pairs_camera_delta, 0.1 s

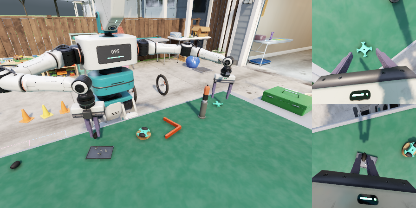R -290 142 768, -1 84 54, 98 -9 16, 20. L 467 -53 1180, -3 87 49, -99 -8 9, 92. Base. Camera 583, 2 -88 -48

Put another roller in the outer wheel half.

R: position x=+47 y=-13 z=+21 rotation rx=+1.9 ry=+4.9 rz=+2.7 grip=-5 | L: position x=+0 y=+0 z=+0
